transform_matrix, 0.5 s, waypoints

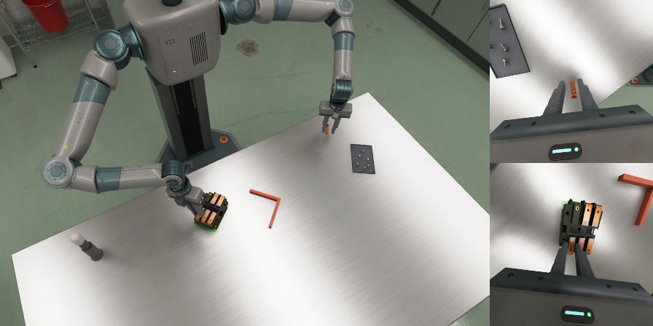R 550 -196 76, 21 15 -97, 76 60 25, 19. L 446 495 36, 1 0 -100, -60 -80 0, 32. Base. Camera 1089 -297 1293, -46 25 -85, 48 88 0
right matrix: -0.614 0.762 0.206 0.550 0.789 0.597 0.147 -0.196 -0.011 0.253 -0.967 0.076; gripper: 0.019
left matrix: 0.803 -0.596 0.007 0.446 -0.596 -0.803 0.000 0.495 0.005 -0.004 -1.000 0.036; gripper: 0.032
base: 0.000 0.000 0.000

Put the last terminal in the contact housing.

right matrix: -0.614 0.761 0.208 0.550 0.789 0.596 0.149 -0.196 -0.011 0.256 -0.967 0.078
left matrix: 0.803 -0.596 0.007 0.445 -0.596 -0.803 0.000 0.494 0.006 -0.005 -1.000 0.035; gripper: 0.029
